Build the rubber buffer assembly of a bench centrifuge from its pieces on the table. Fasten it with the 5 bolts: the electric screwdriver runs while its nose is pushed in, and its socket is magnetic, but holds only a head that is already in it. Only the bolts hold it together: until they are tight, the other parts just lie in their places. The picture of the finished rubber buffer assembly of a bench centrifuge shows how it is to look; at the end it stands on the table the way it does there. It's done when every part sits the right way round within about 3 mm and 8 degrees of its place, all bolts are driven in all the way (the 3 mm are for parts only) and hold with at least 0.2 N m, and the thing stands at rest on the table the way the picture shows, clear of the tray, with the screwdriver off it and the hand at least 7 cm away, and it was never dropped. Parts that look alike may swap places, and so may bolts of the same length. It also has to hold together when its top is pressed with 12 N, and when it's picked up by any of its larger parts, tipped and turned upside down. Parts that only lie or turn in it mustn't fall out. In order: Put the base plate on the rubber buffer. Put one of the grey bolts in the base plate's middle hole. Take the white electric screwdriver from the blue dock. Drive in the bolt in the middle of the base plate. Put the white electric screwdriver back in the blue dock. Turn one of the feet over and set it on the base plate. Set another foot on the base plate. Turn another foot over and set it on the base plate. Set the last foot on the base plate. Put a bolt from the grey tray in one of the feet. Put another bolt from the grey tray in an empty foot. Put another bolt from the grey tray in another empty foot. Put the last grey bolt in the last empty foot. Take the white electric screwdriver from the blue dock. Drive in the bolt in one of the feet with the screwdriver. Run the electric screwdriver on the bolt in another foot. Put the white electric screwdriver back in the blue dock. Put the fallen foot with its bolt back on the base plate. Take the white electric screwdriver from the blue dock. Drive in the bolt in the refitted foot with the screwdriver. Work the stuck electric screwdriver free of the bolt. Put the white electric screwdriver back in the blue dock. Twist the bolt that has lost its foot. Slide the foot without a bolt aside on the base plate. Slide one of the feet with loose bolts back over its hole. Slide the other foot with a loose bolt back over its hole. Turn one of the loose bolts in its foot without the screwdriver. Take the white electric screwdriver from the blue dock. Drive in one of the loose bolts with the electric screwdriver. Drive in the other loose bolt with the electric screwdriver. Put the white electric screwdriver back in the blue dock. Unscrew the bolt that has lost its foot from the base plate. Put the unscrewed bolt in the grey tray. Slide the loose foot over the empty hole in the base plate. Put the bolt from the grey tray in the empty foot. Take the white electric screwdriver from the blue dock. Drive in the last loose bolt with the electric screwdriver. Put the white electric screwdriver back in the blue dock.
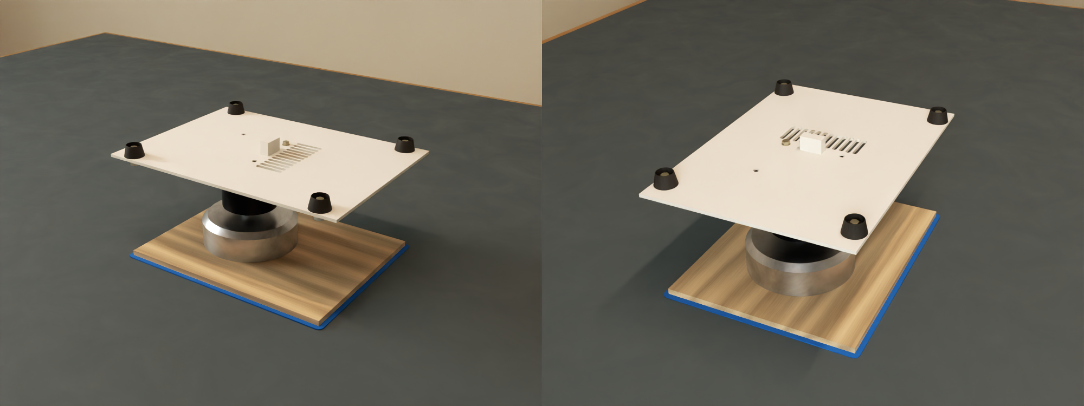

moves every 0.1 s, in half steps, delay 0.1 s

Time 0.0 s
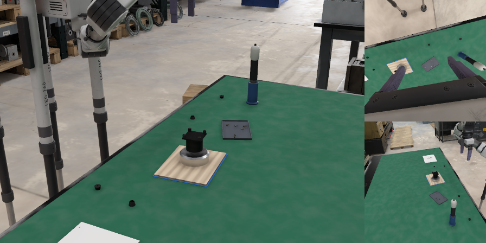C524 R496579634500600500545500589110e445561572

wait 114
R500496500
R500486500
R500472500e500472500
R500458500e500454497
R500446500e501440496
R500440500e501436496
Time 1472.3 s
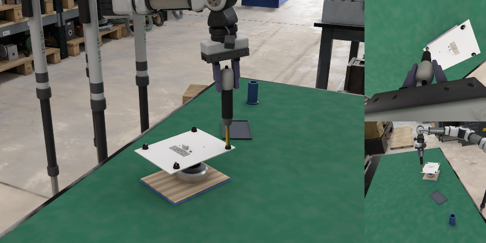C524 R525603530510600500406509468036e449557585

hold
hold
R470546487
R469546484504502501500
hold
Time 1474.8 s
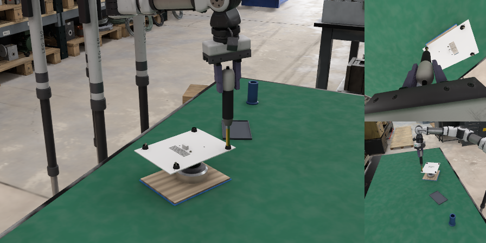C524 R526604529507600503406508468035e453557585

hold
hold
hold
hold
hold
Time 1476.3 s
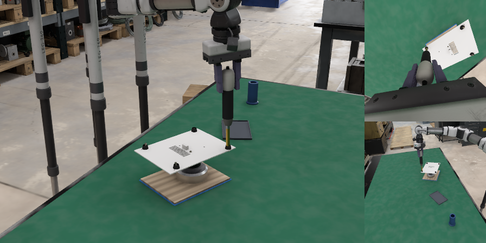C524 R526604529507600503406508468035e453557585

hold
hold
R474546485504504498500
R472546487
R471546488501504498500
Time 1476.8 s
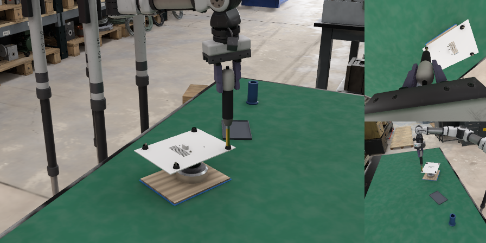C524 R526604529507600502406508468035e453557585

R471546488
R471546488501504498500
R471546488e469530501
R472546491500502497500
hold
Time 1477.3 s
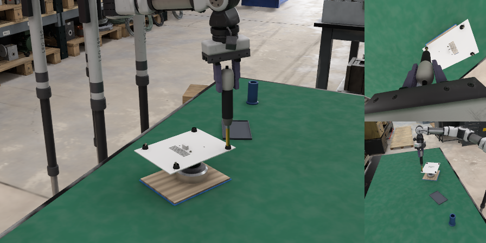C524 R525604530508600500406507468035e451558585

R472546491500504497500
R470546493500504497500
R469546494498504496500
R471546495
R471546495498504496500
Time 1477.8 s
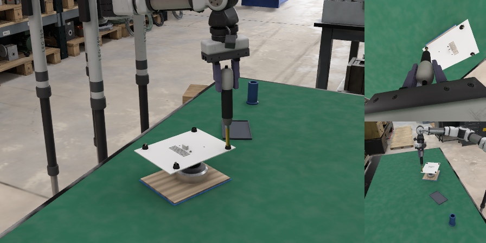C524 R525604531508600499406507468035e449558585

R471546495497502498500
R471544498497502498500
hold
hold
hold
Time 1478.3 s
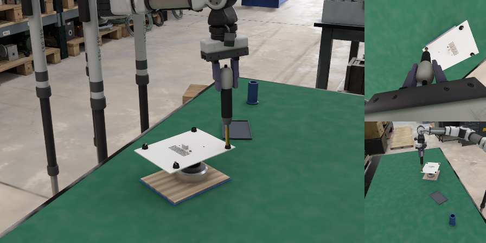C524 R525603531508600496405507468035e447557585

hold
R474548495
hold
hold
hold
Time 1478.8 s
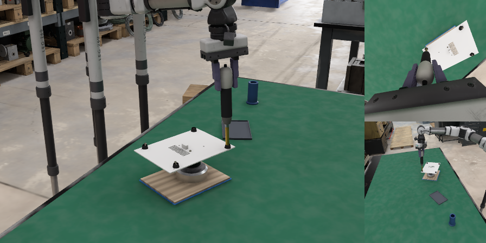C524 R525603532509600496406507468035e447557586

hold
hold
hold
hold
hold
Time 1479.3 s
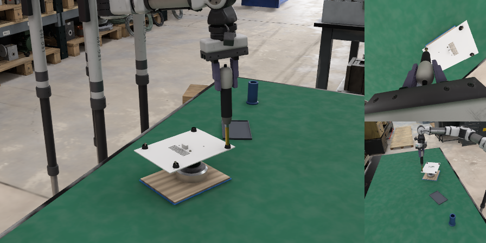C524 R525603531508600495405507468035e447557586

hold
hold
hold
hold
hold
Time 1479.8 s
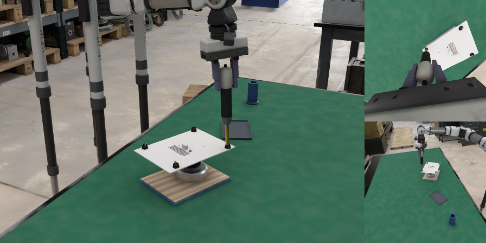C524 R525603531508600495405506468035e447557586

hold
hold
hold
hold
hold
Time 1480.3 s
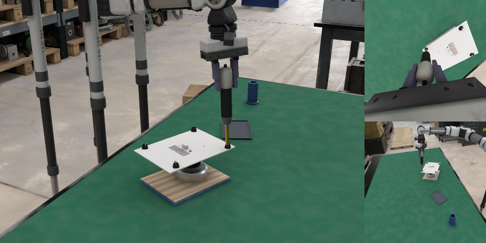C524 R525603531508600495405506468035e447557586

hold
hold
hold
hold
hold
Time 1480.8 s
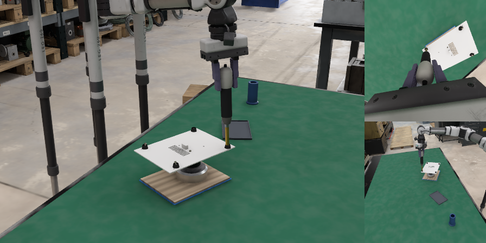C524 R525603531508600495405506468035e447557586

hold
hold
hold
hold
hold
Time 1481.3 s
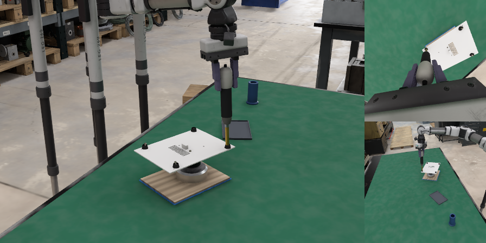C524 R525603531508600495405506468035e447557586

hold
hold
hold
hold
hold
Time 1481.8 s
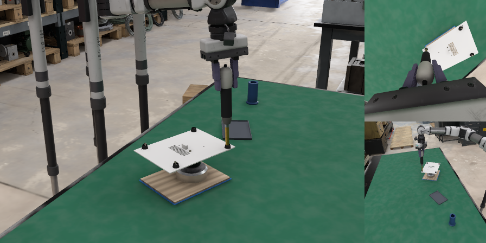C524 R525603531508600495405506468035e447557586

hold
hold
hold
hold
hold
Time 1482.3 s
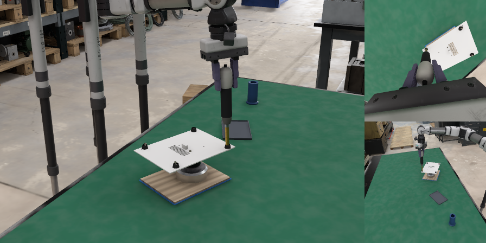C524 R525603531508600495405506468035e447557586

hold
hold
hold
hold
hold
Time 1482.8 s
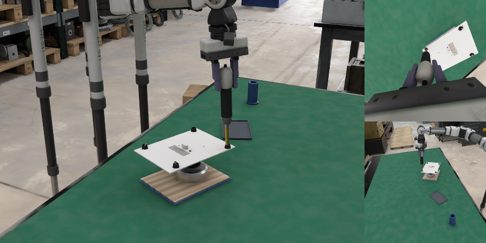C524 R525603531508600495405506468035e447557586

hold
hold
hold
hold
hold
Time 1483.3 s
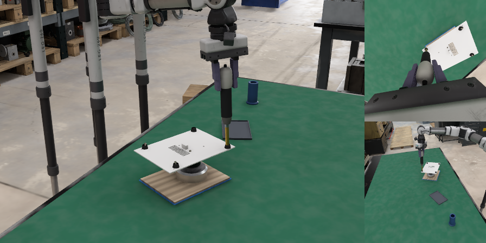C524 R525603531508600495405506468035e447557586

hold
hold
hold
hold
hold
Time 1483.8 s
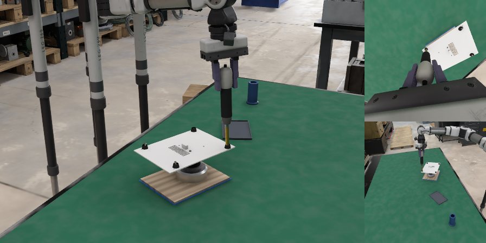C524 R525603531508600495405506468035e447557586

hold
hold
hold
hold
R476546495
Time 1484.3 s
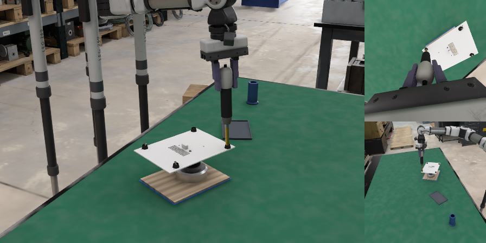C524 R525603531508600495405506468035e447557586

R481544496504502501500
R484544495
R485542496503502502500
R487538498505502504500
R490538497505502504500
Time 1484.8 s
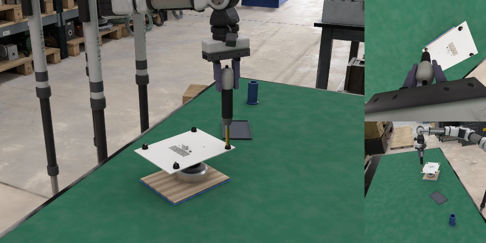C524 R526604531506600495405504468035e449557585

R491536498505502504500
R493536500505502504500
R494534501505502504500
R496532499505500504500
R497530500506500505500
